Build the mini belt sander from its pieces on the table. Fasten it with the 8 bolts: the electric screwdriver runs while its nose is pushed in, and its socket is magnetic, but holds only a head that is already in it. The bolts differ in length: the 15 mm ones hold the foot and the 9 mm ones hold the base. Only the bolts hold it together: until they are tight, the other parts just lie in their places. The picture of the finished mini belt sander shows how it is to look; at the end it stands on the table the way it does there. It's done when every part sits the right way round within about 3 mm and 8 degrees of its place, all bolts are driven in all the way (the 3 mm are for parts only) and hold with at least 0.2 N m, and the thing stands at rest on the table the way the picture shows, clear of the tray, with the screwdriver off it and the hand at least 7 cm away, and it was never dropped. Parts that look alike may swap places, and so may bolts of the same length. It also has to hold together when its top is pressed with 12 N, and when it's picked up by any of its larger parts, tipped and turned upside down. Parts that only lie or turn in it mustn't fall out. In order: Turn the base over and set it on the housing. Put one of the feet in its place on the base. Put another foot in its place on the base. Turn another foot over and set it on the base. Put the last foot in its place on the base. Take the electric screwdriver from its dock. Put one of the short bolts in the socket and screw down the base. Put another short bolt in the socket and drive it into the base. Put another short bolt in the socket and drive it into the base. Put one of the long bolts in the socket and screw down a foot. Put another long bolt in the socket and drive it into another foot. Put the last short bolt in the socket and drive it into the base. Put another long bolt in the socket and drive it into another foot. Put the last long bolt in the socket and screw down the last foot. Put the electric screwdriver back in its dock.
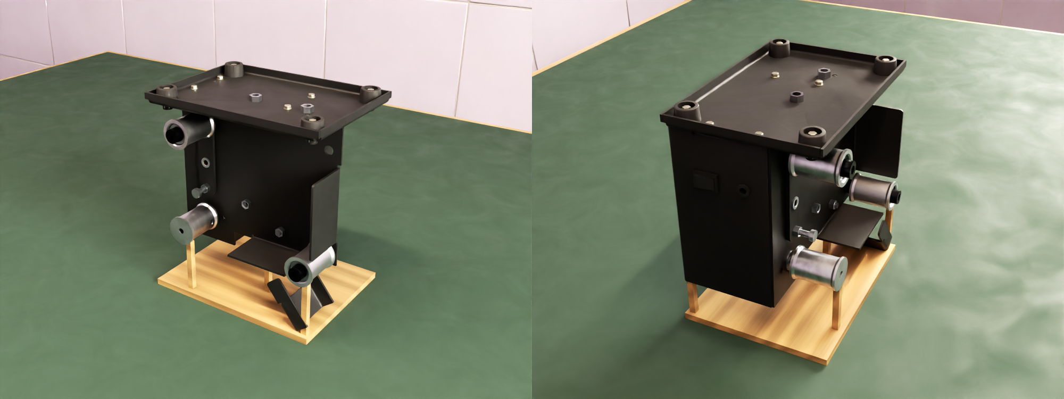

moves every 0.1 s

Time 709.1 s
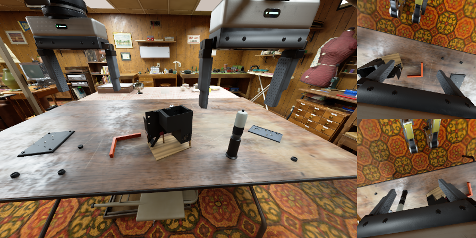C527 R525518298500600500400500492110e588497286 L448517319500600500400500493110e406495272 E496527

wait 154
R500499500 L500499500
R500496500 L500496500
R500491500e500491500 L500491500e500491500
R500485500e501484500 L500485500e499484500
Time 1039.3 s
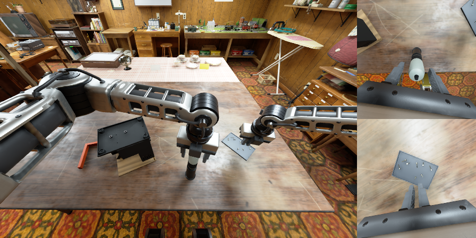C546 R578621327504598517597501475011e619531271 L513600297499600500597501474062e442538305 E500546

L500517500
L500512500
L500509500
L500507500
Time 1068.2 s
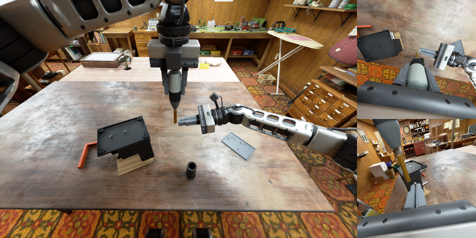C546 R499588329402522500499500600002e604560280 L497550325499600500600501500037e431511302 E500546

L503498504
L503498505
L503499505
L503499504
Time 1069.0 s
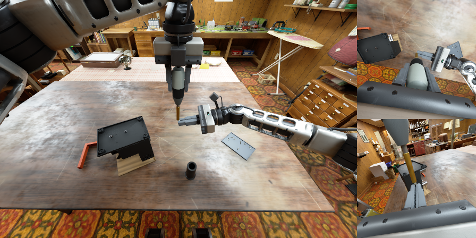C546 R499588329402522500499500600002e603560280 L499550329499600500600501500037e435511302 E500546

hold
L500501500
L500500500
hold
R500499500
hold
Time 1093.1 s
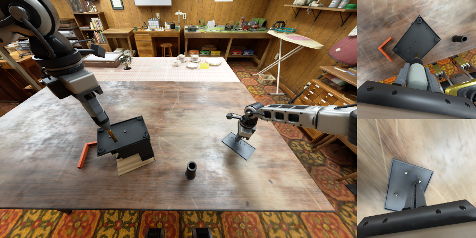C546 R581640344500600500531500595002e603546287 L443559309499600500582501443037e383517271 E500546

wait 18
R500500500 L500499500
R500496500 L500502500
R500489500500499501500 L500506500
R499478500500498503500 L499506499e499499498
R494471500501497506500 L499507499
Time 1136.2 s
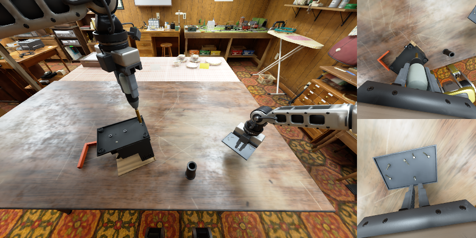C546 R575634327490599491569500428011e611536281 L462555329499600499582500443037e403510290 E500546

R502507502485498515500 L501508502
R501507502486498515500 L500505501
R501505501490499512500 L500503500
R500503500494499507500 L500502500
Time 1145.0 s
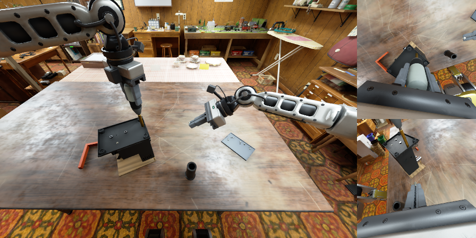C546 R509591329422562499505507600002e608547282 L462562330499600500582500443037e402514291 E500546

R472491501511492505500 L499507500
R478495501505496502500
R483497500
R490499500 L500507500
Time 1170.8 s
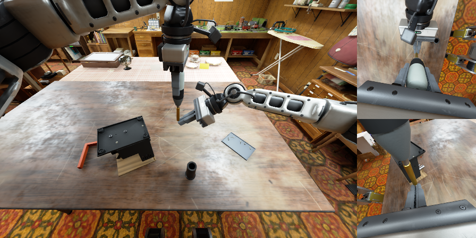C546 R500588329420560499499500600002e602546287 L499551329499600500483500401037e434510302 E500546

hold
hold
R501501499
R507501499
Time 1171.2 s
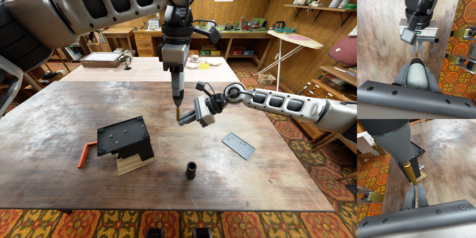C546 R500587329420560499499500600008e602546287 L499551329499600500483500401037e434510302 E500546

R515502500499501500500 L499498499
R526504501496504498500 L495496499
R535508502492509495500 L488492499500499500500
R544514503486517491500 L477488499500494500500
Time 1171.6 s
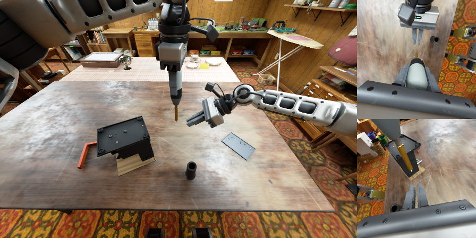C546 R509589329421562500504504600008e608545282 L497550329499600500483500401037e432509301 E500546

R549519505481524488500 L467487497499487500500
R552523507479528486500 L458490494500480499500
R553525508479530485500 L453494492501475499500
R553526508480531484500 L449496490501472499500
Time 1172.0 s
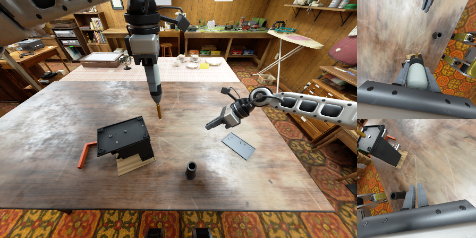C546 R533599332438578508547529583008e615540276 L479546327500600500511500401037e416509296 E500546

R553526508481532484500e505488496 L448497489501471499500
R553526507483533484500 L448497488501470499500e455502471
R554524507485534484500 L448498488501470499500
R554524505486535484500 L449498488500471500500
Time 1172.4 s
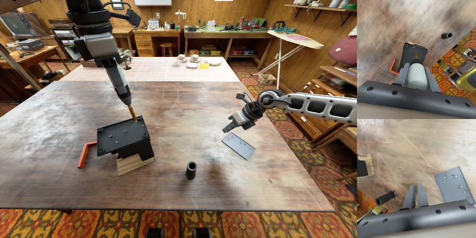C546 R553609335460591510582531548008e616535274 L459545322502600503548502412037e396510284 E500546

R553526503487537484500 L451502488499473501500
R551528501488537484500 L460508490498477501500
R545529500489536485500 L471513493497481501500
R532530499491530487500 L484514496497488501500
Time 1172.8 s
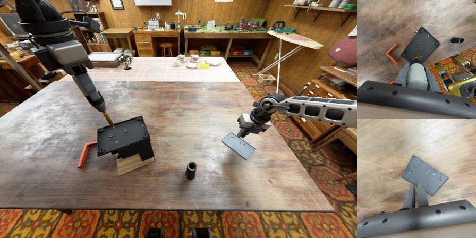C546 R578622337490599505598511485008e615536276 L439549317500600501579501439037e385514273 E500546

R519529498493522490500 L495512499498495501500
R508523499497512495500 L500506500
R503516500
R500508500
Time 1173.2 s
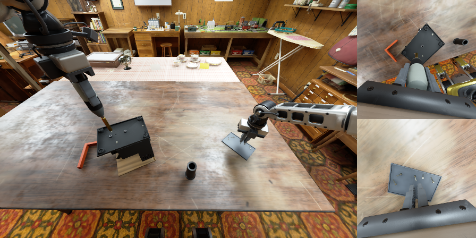C546 R583632336499600500594501465008e611540280 L438552317499600499582500443037e385516273 E500546

R499502500500500500500
hold
hold
hold
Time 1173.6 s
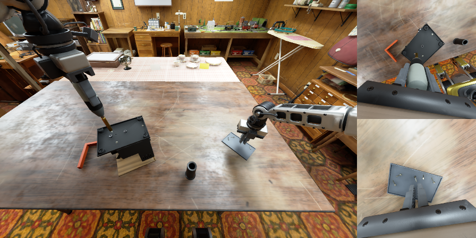C546 R583633336499600500593501465008e611541280 L438552317499600499582500443037e385515273 E500546

hold
hold
hold
hold
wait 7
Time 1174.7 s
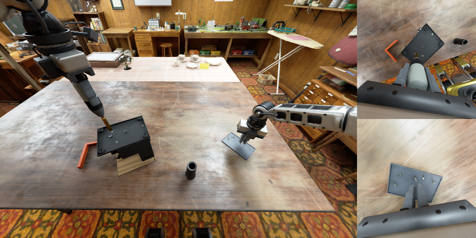C546 R583633336499600500594501465008e611541280 L438552317499600499582500443037e385515273 E500546

hold
hold
hold
hold
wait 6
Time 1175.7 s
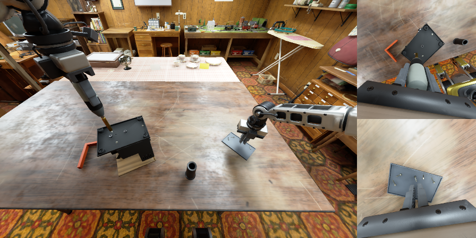C546 R583633336499600500594501465008e611541280 L438552317499600499582500443037e385515273 E500546

hold
hold
hold
hold
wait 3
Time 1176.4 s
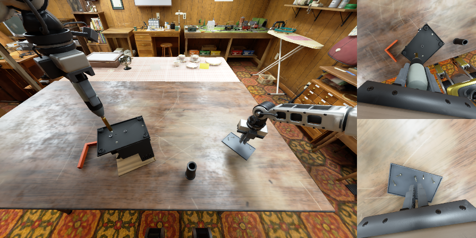C546 R583633336499600500594501465008e611541280 L438552317499600499582500443037e385515273 E500546

hold
hold
hold
hold
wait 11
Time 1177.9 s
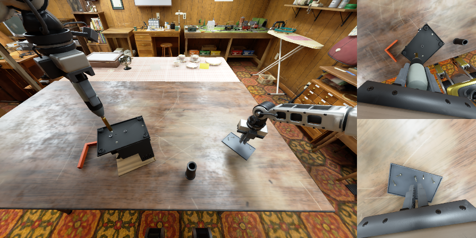C546 R583633336499600500594501465008e611541280 L438552317499600499582500443037e385515273 E500546

hold
hold
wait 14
R500501500 L500500500
R501505501 L501503501
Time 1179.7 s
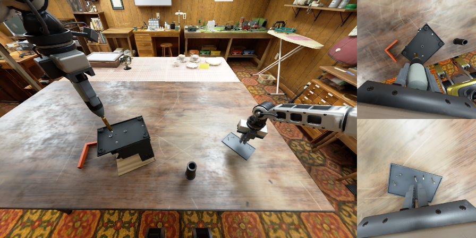C546 R583633336499600500594501465008e611541280 L438552317499600499582500443037e385516273 E500546

R501510503500499500500 L501507502
R501512503 L502509503
R501511503 L502509503
R501508502 L502506501e500499499
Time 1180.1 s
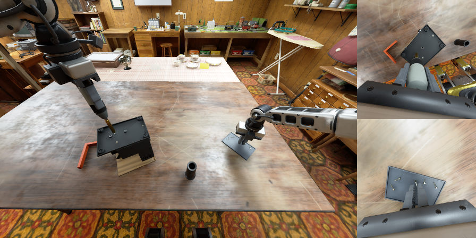C546 R584638338499600500594501465008e609543282 L439557318499600499582500443037e385517274 E500546

R501506501 L501504500
R500504500 L500501500
R500503500 L500501500
R500502500 L500501500
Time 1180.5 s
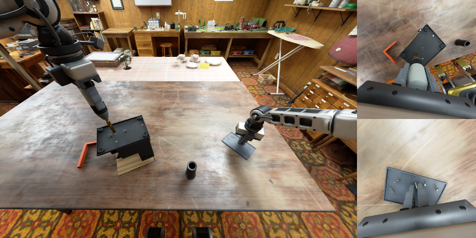C546 R584639338499600500594501465008e608544282 L439557318499600499582500443037e385516273 E500546

R500501500500500500492
hold
hold
hold
L500499500
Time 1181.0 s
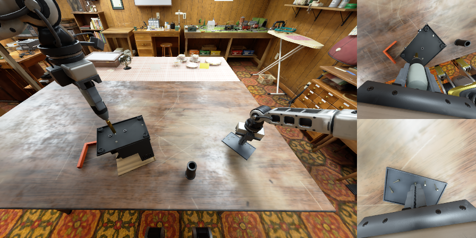C546 R584639338500600500594500465002e608544282 L439557318499600499582500443037e385516273 E500546

L500499501
hold
L499500500
L498500499
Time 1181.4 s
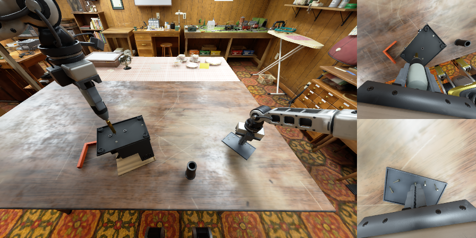C546 R584639338499600500594501465002e608544282 L438558318500600499582500443037e385516273 E500546

L499499498
L500499498
L502499499
hold
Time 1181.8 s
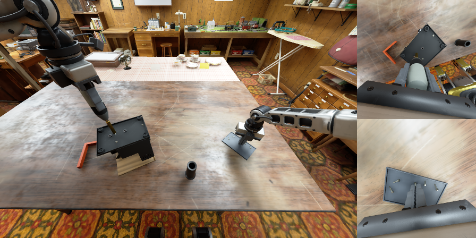C546 R584639338500600500594500465002e608544282 L439558318499600500582500443037e384516273 E500546

L502499500
L501499501
L500499502
hold
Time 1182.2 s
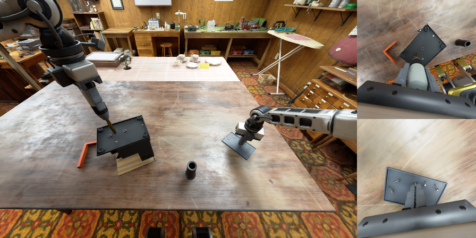C546 R584639338499600500594500465002e608544282 L439558318499600499582500443037e385516274 E500546

L499500500
L499500499
L500500499
hold
hold
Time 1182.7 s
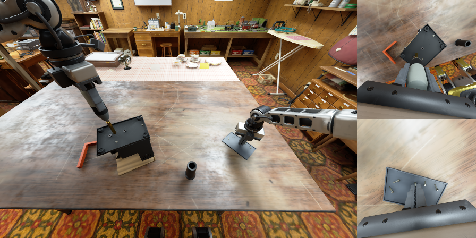C546 R584639338499600500594501465002e608544282 L439558318499600499582500443037e385516273 E500546

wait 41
R500499500 L500500500
R500494500e501493500 L500503499
R499486500501498501500 L499505499
R497477501502495503500 L499506499
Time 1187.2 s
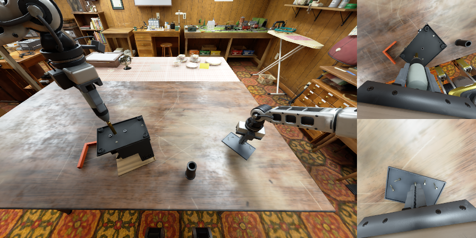C546 R583636338499600501594501466002e609542282 L438559318499600500582500443037e384517273 E500546

R492472501503490507500 L499507499
R480471501506481513500 L500507500
R469474500509473518500 L500507500
R461477499511470520500
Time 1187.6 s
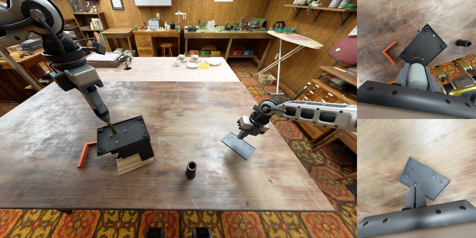C546 R577626338485599506598516487002e615539276 L438560318499600500582501443037e384517273 E500546

R457480498512470521500 L499507500
R456480498514470521500
R456479498515470521500
R455478497517471521500
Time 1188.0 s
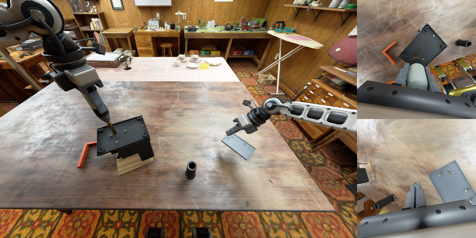C546 R557615337448585509580544541002e617542272 L438560318499600500582500443037e384517273 E500546

R455476496518472521500 L499507500
R455475494520474521500
R455474493522475522500
R455473492523478522500
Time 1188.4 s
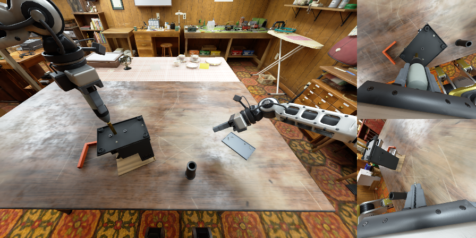C546 R540606335424565506546547576002e615549272 L438560318499600500582500443037e384517273 E500546

R454473492524481523500e490520502 L499507500
R452473493526484523500
R452475493526487523500
R455480494523491520500
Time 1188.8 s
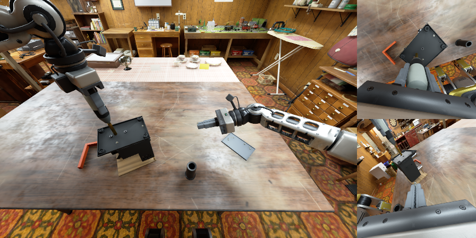C546 R517594330405530500506519598002e610560273 L438561318500600500582500443037e384518273 E500546

R460485497518495516500 L500507500
R467490498512497511500
R474493499506499506500
R481496500502500502500 L499507500
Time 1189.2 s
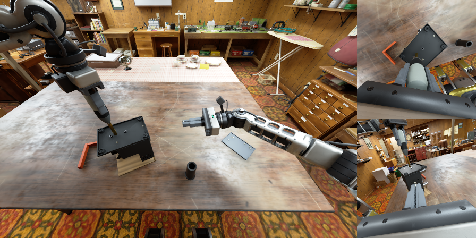C546 R502589329401513499500500600002e602569275 L438561318499600500582500443037e384518273 E500546

R487497501
R494499501500500500500
hold
hold
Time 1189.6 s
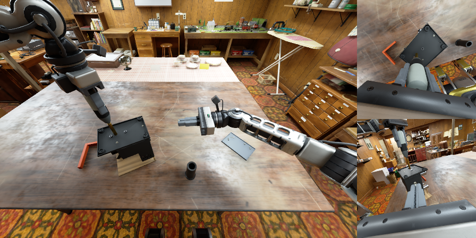C546 R499588329401512500499500600002e601570276 L438561318500600500582500443037e384518273 E500546

L499507500
hold
L499507500
hold
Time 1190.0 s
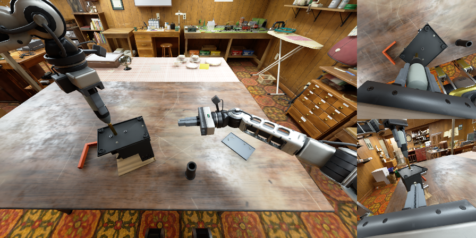C546 R499588329401512499499500600002e601570276 L438562318500600500582500443037e384518273 E500546

hold
L499507500
hold
hold
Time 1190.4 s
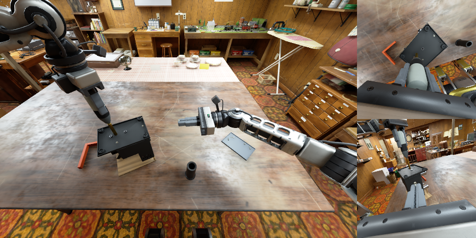C546 R499588329401512499499500600002e601570276 L438562318500600500582500443037e384518273 E500546

L500507500
L500507500500500500500
hold
hold
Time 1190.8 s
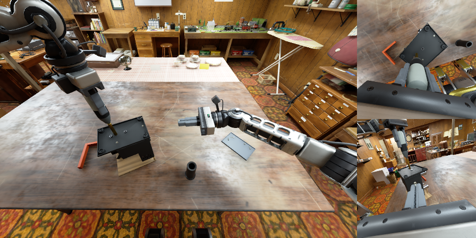C546 R499588329401512499499500600002e601570276 L438562318500600500582500443037e384518273 E500546

hold
hold
hold
hold
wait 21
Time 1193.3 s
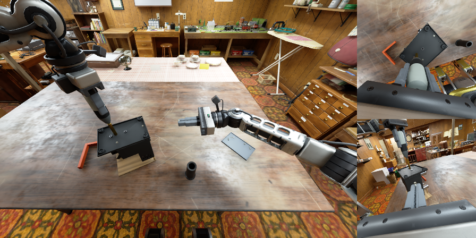C546 R499588329401512499499500600002e601570276 L438562318500600500582500443037e384518273 E500546

hold
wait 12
L499506500
L499501500
L500493500
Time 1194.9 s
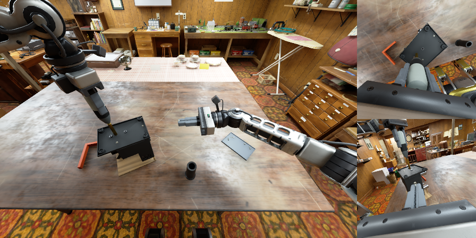C546 R499588329401512499499500600002e601570276 L438561318500600500582500443037e384518273 E500546

L500482500500499500500
L505474500501495500500
L519473501502487500500
R500500500 L534479503502481501500
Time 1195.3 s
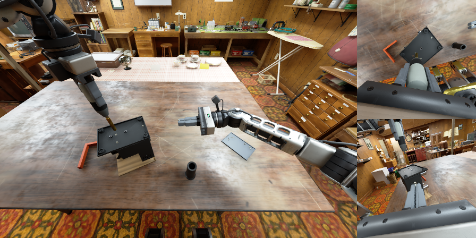C546 R499588329401512499499500600002e601570276 L442552318500600501587501451037e386514275 E500546

L544486504501480501500
L548491503500481500500
L548493502500483500500
L548493500499486500500
